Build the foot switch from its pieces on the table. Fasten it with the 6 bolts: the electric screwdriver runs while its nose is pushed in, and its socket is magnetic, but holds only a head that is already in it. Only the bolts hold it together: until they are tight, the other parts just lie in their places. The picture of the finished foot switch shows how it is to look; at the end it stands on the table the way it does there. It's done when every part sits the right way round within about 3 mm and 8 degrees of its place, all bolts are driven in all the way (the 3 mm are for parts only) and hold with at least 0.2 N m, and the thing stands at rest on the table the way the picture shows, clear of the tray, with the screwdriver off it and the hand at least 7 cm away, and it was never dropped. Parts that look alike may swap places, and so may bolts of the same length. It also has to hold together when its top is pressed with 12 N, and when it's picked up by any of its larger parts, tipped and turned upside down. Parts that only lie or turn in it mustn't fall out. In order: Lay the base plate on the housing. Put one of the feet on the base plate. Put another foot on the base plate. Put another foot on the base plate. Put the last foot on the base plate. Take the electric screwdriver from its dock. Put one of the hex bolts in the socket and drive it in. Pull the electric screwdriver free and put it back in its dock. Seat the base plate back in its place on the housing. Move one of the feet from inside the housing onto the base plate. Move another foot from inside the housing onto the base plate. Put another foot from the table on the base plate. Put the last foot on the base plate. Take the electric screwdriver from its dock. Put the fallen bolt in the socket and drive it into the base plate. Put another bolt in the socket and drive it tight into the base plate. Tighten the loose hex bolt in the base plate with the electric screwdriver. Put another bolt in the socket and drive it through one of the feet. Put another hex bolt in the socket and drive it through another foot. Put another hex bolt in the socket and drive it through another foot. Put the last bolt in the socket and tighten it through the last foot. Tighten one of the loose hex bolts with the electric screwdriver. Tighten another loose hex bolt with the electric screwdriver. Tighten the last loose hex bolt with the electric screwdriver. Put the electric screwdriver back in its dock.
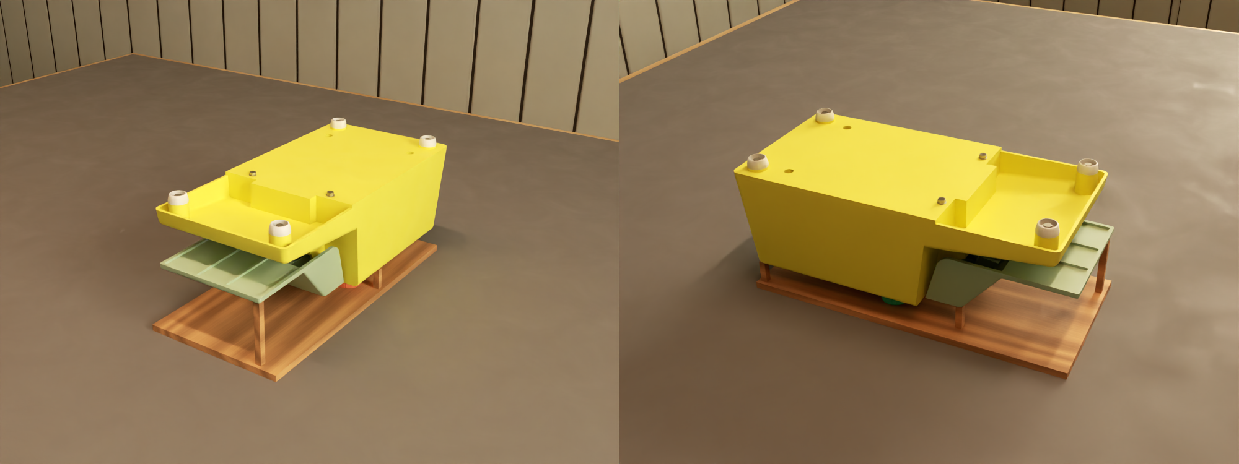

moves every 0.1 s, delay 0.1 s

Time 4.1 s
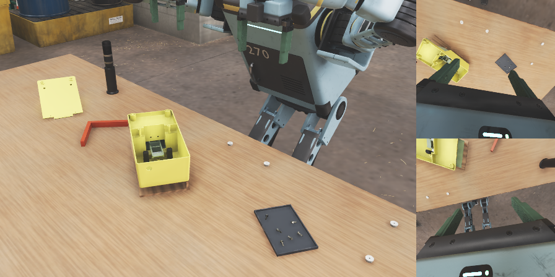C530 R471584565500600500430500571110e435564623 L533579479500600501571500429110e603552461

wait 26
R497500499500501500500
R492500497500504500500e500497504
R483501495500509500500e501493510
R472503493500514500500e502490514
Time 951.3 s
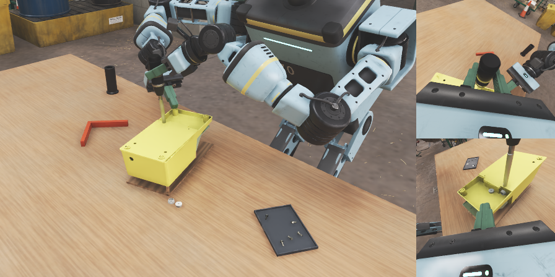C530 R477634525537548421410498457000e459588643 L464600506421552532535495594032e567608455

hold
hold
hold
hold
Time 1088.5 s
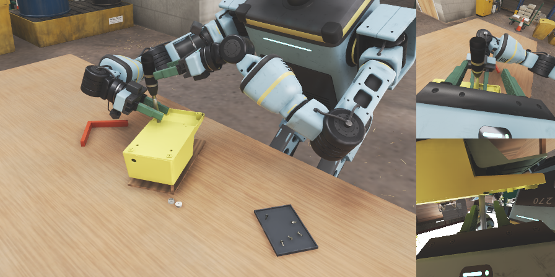C530 R472630505590535475524507597035e459621586 L471598507412536530534505594075e575616451

hold
hold
hold
hold
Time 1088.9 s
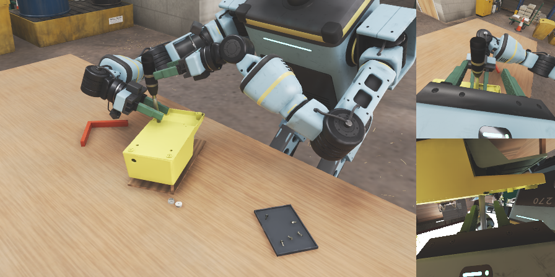C530 R472630505590535475524507597035e459621586 L471598507412536530534505594075e575616451

hold
hold
hold
hold
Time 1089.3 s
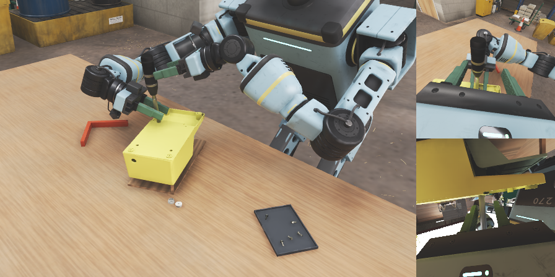C530 R472630505590535475524507597035e459621586 L471598507412536530534505594075e575616451

hold
hold
hold
hold
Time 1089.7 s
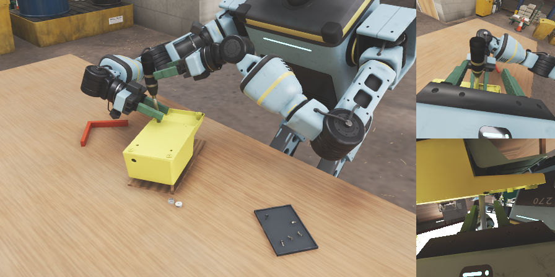C530 R472630505590535475524507597035e459621586 L471598507412536530534505594075e575616451

hold
hold
hold
hold
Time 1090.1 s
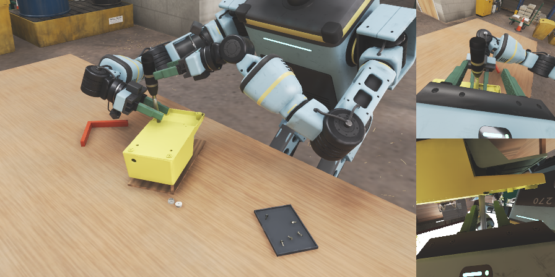C530 R472630505590535475524507597035e459621586 L471598507412536530534505594075e575616451

hold
hold
hold
hold
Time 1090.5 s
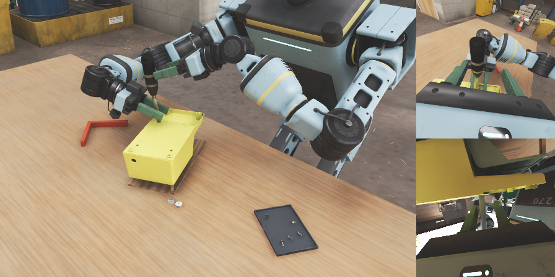C530 R472630505590535475524507597035e459621586 L471598507412536530534505594075e575616451

hold
hold
hold
hold
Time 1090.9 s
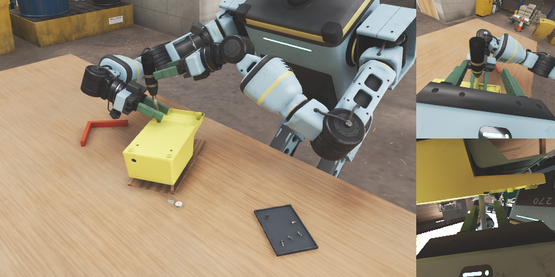C530 R472630505590535475524507597035e459621586 L471598507412536530534505594075e575616451

hold
hold
hold
hold
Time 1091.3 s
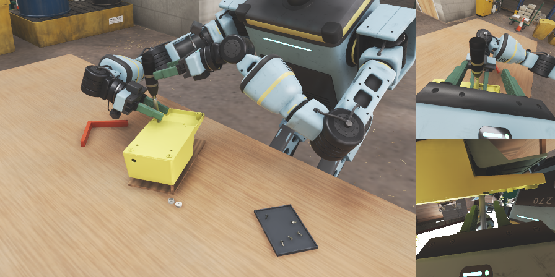C530 R472630505590535475524507597035e459621586 L471598507412536530534505594075e575616451

hold
hold
hold
hold
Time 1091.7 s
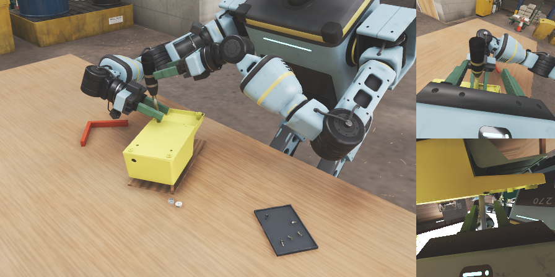C530 R472630505590535475524507597035e459621586 L471598507412536530534505594075e575616451

hold
hold
hold
hold
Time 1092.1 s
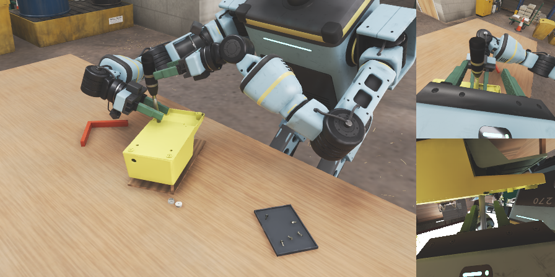C530 R472630505590535475524507597035e459621586 L471598507412536530534505594075e575616451

hold
hold
hold
hold
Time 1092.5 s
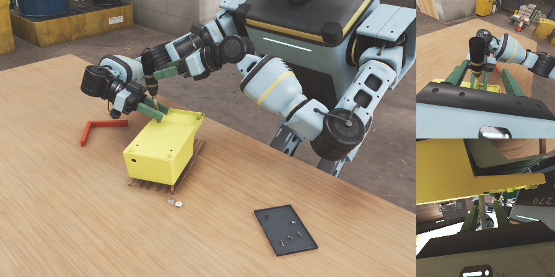C530 R472630505590535475524507597035e459621586 L471598507412536530534505594075e575616451

hold
hold
hold
hold
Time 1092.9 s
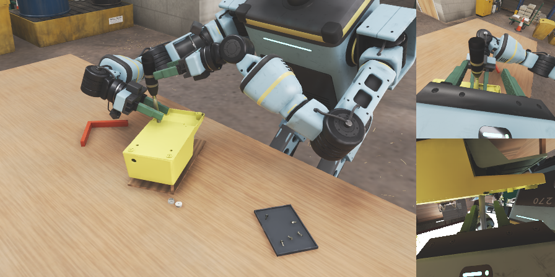C530 R472630505590535475524507597035e459621586 L471598507412536530534505594075e575616451

hold
hold
hold
hold
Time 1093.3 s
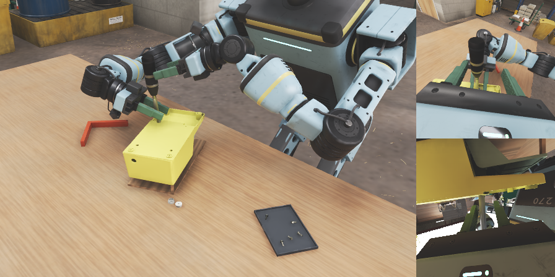C530 R472630505590535475524507597035e459621586 L471598507412536530534505594075e575616451

hold
hold
hold
hold
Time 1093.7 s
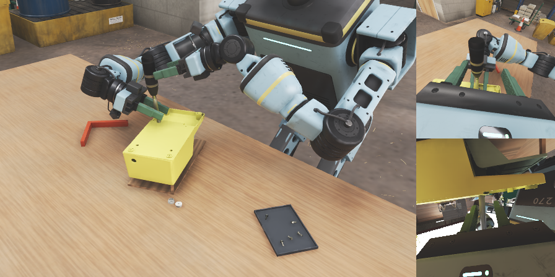C530 R472630505590535475524507597035e459621586 L471598507412536530534505594075e575616451

hold
hold
hold
hold
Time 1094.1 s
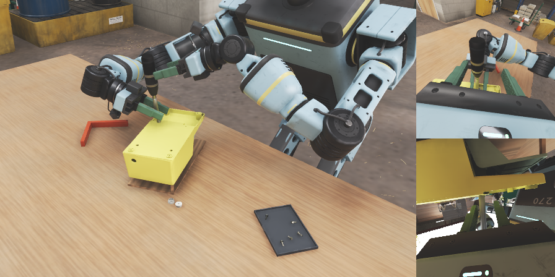C530 R472630505590535475524507597035e459621586 L471598507412536530534505594075e575616451

hold
hold
hold
hold
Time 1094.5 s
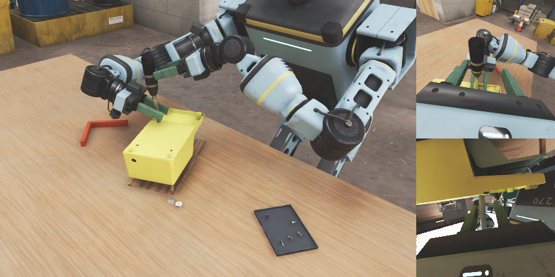C530 R472630505590535475524507597035e459621586 L471598507412536530534505594075e575616451

hold
hold
hold
hold
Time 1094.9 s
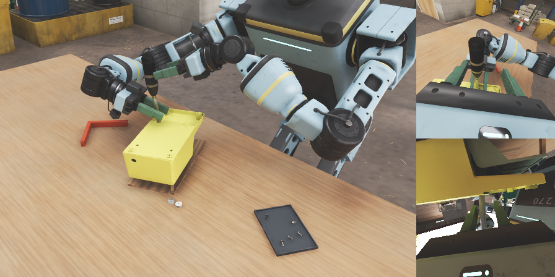C530 R472630505590535475524507597035e459621586 L471598507412536530534505594075e575616451

hold
hold
hold
hold
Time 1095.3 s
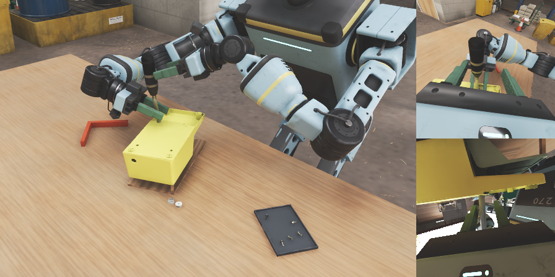C530 R472630505590535475524507597035e459621586 L471598507412536530534505594075e575616451

hold
hold
hold
hold
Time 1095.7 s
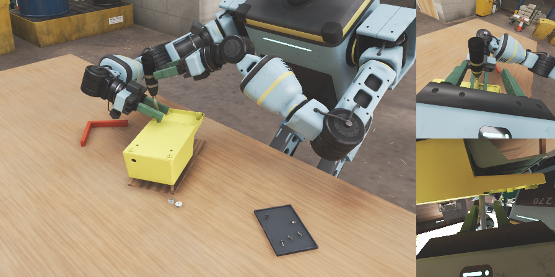C530 R472630505590535475524507597035e459621586 L471598507412536530534505594075e575616451

hold
hold
hold
hold
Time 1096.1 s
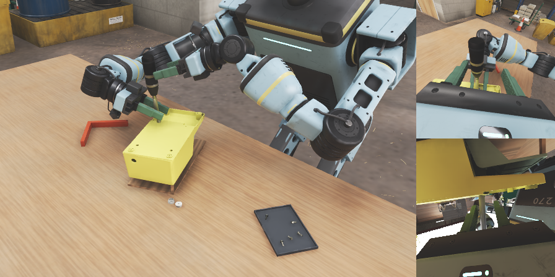C530 R472630505590535475524507597035e459621586 L471598507412536530534505594075e575616451

hold
hold
hold
hold
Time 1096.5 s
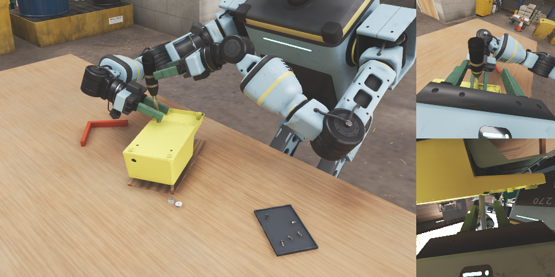C530 R472630505590535475524507597035e459621586 L471598507412536530534505594075e575616451

hold
hold
hold
hold
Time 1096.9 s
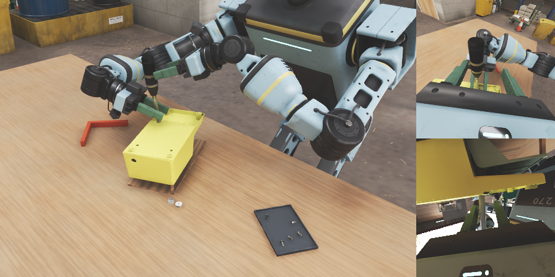C530 R472630505590535475524507597035e459621586 L471598507412536530534505594075e575616451

hold
hold
hold
hold
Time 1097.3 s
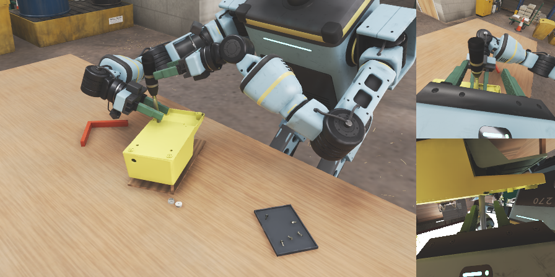C530 R472630505590535475524507597035e459621586 L471598507412536530534505594075e575616451

hold
hold
hold
hold
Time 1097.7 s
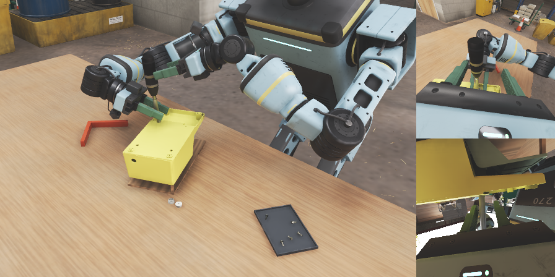C530 R472630505590535475524507597035e459621586 L471598507412536530534505594075e575616451

hold
hold
hold
hold
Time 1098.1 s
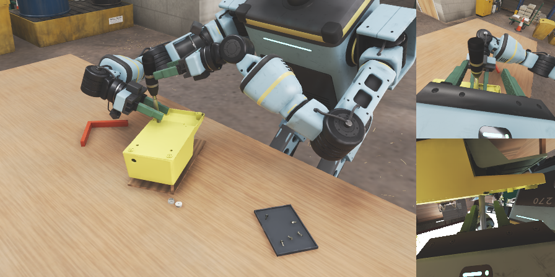C530 R472630505590535475524507597035e459621586 L471598507412536530534505594075e575616451

hold
hold
hold
hold
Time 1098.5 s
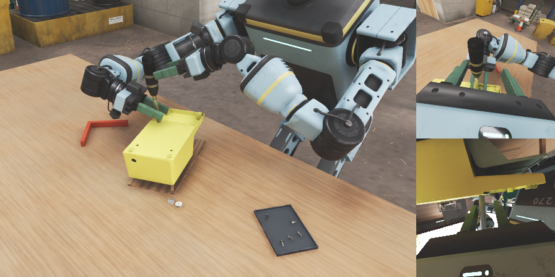C530 R472630505590535475524507597035e459621586 L471598507412536530534505594075e575616451

hold
hold
hold
hold
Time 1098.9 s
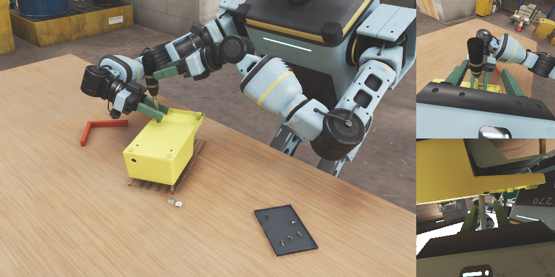C530 R472630505590535475524507597035e459621586 L471598507412536530534505594075e575616451

hold
hold
hold
hold
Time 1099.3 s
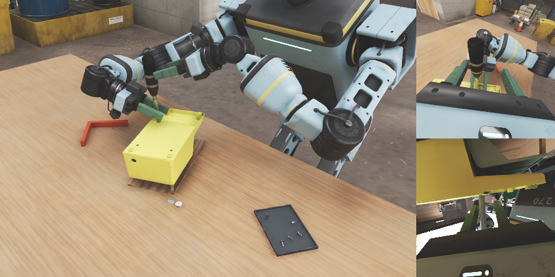C530 R472630505590535475524507597035e459621586 L471598507412536530534505594075e575616451

hold
hold
hold
hold
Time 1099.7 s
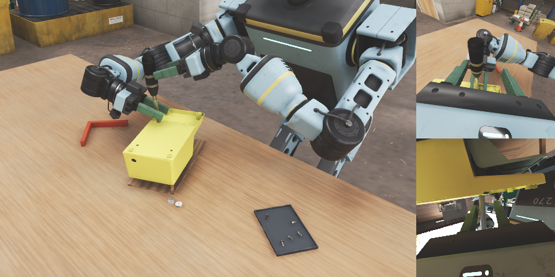C530 R472630505590535475524507597035e459621586 L471598507412536530534505594075e575616451

hold
hold
hold
hold
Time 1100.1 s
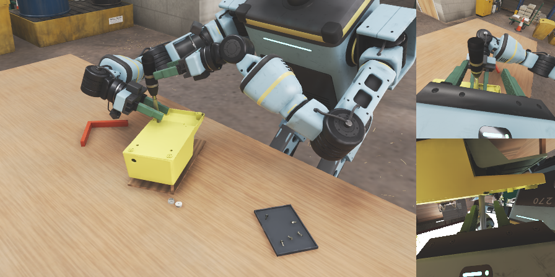C530 R472630505590535475524507597035e459621586 L471598507412536530534505594075e575616451

hold
hold
hold
hold
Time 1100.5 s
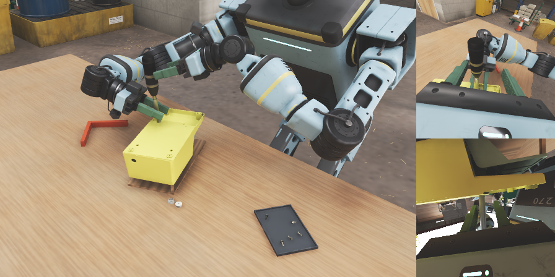C530 R472630505590535475524507597035e459621586 L471598507412536530534505594075e575616451

hold
hold
hold
hold
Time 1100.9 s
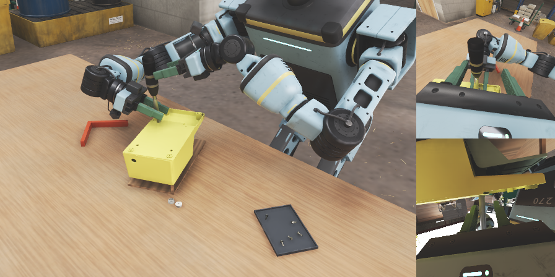C530 R472630505590535475524507597035e459621586 L471598507412536530534505594075e575616451

hold
hold
hold
hold
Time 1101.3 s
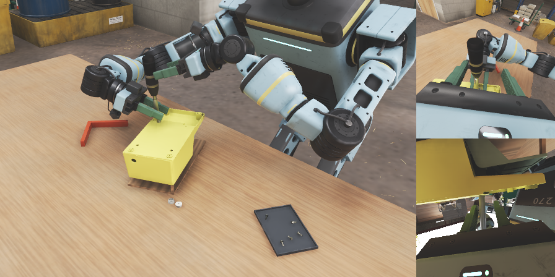C530 R472630505590535475524507597035e459621586 L471598507412536530534505594075e575616451

hold
hold
hold
hold
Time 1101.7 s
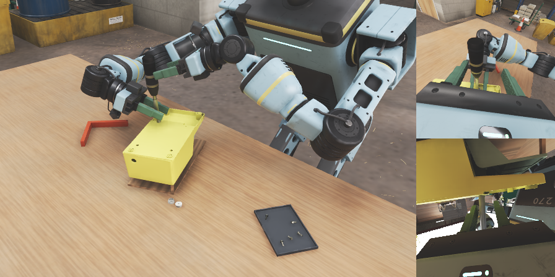C530 R472630505590535475524507597035e459621586 L471598507412536530534505594075e575616451

hold
hold
hold
hold
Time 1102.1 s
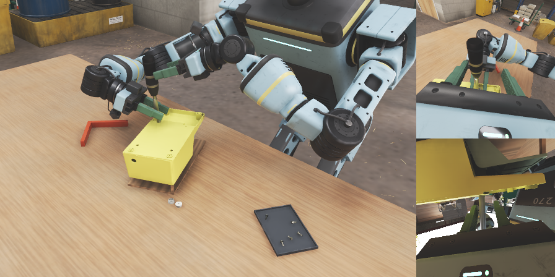C530 R472630505590535475524507597035e459621586 L471598507412536530534505594075e575616451

hold
hold
hold
hold
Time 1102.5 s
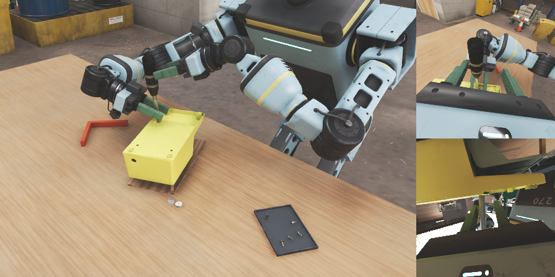C530 R472630505590535475524507597035e459621586 L471598507412536530534505594075e575616451

hold
hold
hold
hold
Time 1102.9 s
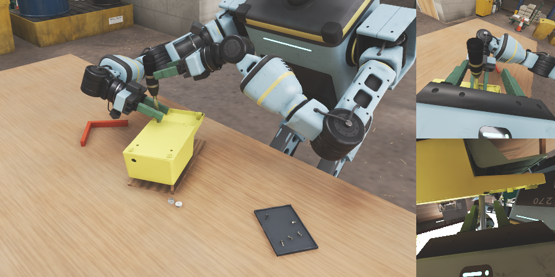C530 R472630505590535475524507597035e459621586 L471598507412536530534505594075e575616451

hold
hold
hold
hold
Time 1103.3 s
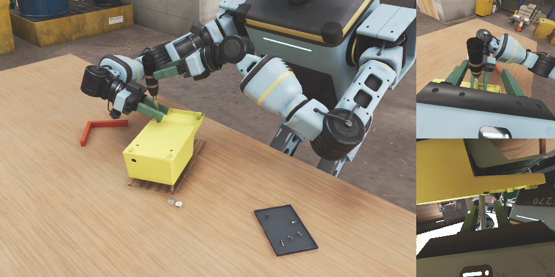C530 R472630505590535475524507597035e459621586 L471598507412536530534505594075e575616451

hold
hold
hold
hold
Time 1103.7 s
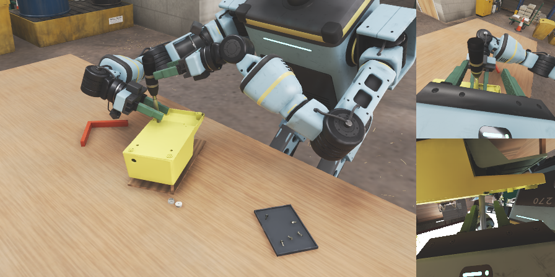C530 R472630505590535475524507597035e459621586 L471598507412536530534505594075e575616451

R500500500501501500500
R500499499502504499500
R499498498504508498503
R498496497506512497500
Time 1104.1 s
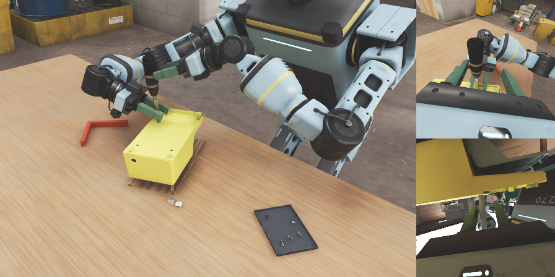C530 R472629504590534472528505596036e459621587 L471599507412536530534505594075e575616451

R497495496508514496494
R497495496508516496500
R497495496507516497500
R498497496505517499500
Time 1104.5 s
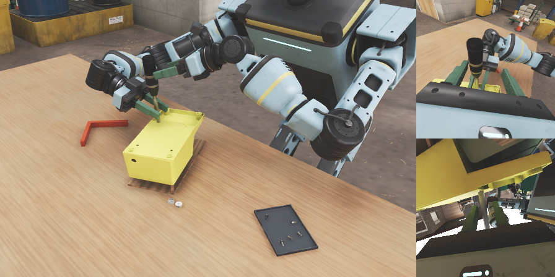C530 R471627503583534456549493587032e458622594 L471599507412536530534505594075e575616451

R498499496503517500500
R497500498502518500500
R497500498502518501500
R497501498501518501500e499496527
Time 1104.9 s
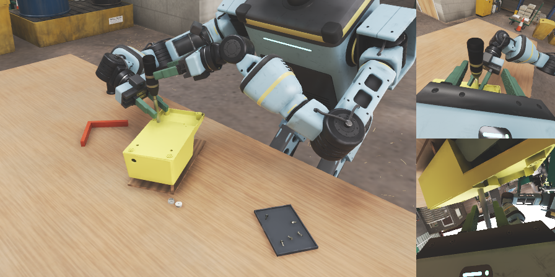C530 R470627501569536438570489571032e458623605 L471599507412536530534505594075e575616451

R498501498501518501500
R497500499502518501500
R498500499502516501500
R498500499501512501500
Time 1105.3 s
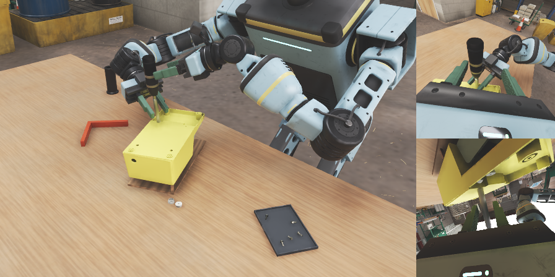C530 R469627501550539423586489550032e457621616 L471598507412536530534505594075e575616451

R499500499500508501500
hold
hold
hold
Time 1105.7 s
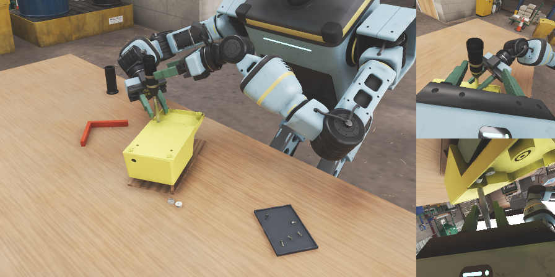C530 R469627500542540418591490541032e457619620 L471598507412536530534505594075e575616451

hold
hold
hold
hold
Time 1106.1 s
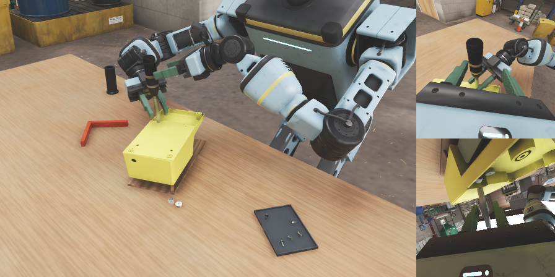C530 R469627500542540418590489541032e457619620 L471598507412536530534505594075e575616451

hold
hold
hold
hold
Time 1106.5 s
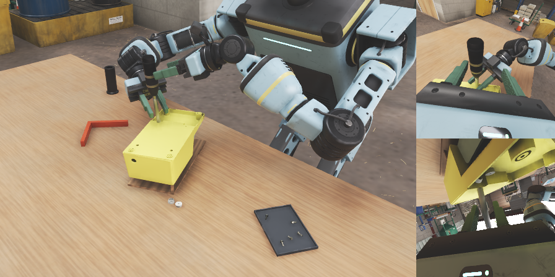C530 R469627500542540418590489541032e457620620 L471598507412536530534505594075e575616451

hold
hold
hold
hold
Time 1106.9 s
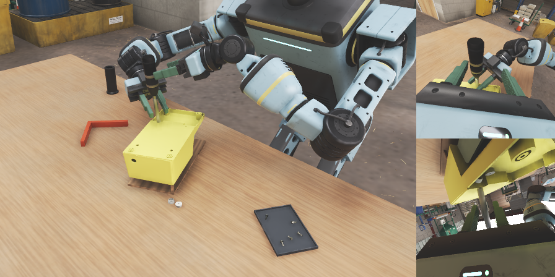C530 R469627500542540418590489541032e457620620 L471598507412536530534505594075e575616451

hold
hold
hold
hold
